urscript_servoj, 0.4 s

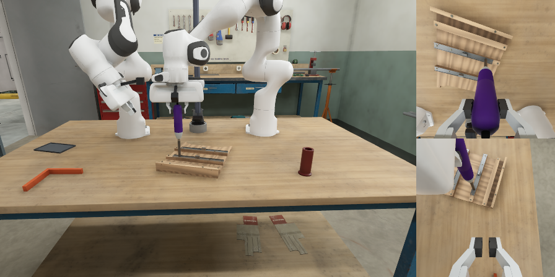R joints 9 -11 -1 150 48 47 62, 471 -236 988, 1 55 -83, 100 -1 0, 9. L joints 25 12 26 123 -7 46 55, 422 -75 977, 0 0 -100, 0 -100 0, 33. Camera 1343 5 1186, -94 4 -33, 4 100 0
servoj([0.1532, -0.1869, -0.0193, 2.6152, 0.8412, 0.8206, 1.0861]) # right
rq_move(227) # right
servoj([0.4310, 0.2139, 0.4561, 2.1382, -0.1231, 0.8061, 0.9669]) # left
rq_move(149) # left

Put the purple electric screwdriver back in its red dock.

rq_move(225) # right
servoj([0.4011, 0.1280, 0.4698, 2.2751, -0.0582, 0.6555, 0.9086]) # left
rq_move(255) # left
